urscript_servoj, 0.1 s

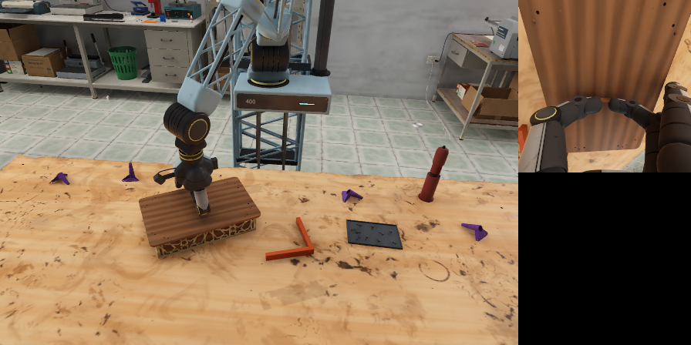R joints -9 42 -31 113 28 40 112, 608 -163 72, -13 -1 -99, -87 -48 12, 9, tips 0 -16 158, 30 108 170, 0 16 161, -30 108 170. Torso joints 480. Camera 1359 60 702, -83 -6 -56, -8 100 2
servoj([-0.1564, 0.7385, -0.5379, 1.9664, 0.4844, 0.6983, 1.9532])
rq_move(240)
set_thumb([0.000, -0.016, 0.158])
set_index([0.030, 0.108, 0.170])
set_middle([0.000, 0.016, 0.161])
set_ring([-0.030, 0.108, 0.170])
set_torso([0.480])

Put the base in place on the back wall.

servoj([-0.1552, 0.7427, -0.5355, 1.9658, 0.4858, 0.6954, 1.9517])
rq_move(239)
set_thumb([0.000, -0.017, 0.158])
set_index([0.030, 0.108, 0.171])
set_ring([-0.030, 0.108, 0.171])
